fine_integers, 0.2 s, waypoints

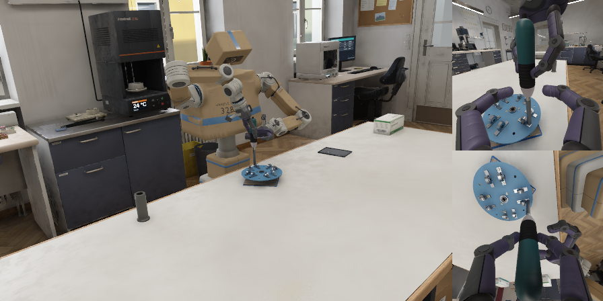R 357 -125 192, 12 34 -93, -94 34 1, 24, tips 0 -19 145, 0 21 146. L 345 -101 164, 43 -90 0, -90 -43 0, 44, tips 0 31 130, 0 -30 130. Base. Camera 1536 -1216 643, -75 59 -31, 63 77 -7
35657,-12527,19194,-16165,23148,3106,2395,0,-1928,14536,0,2127,14560,34490,-10116,16382,15224,-9667,15285,4409,0,3092,13025,0,-2977,13039,0,0,0

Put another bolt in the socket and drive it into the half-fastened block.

35645,-12535,19275,-16165,23153,3119,910,0,796,13226,0,-1883,12293,35013,-11313,16405,15232,-9654,15317,4407,0,3106,12995,0,-2952,13045,0,-5,-4
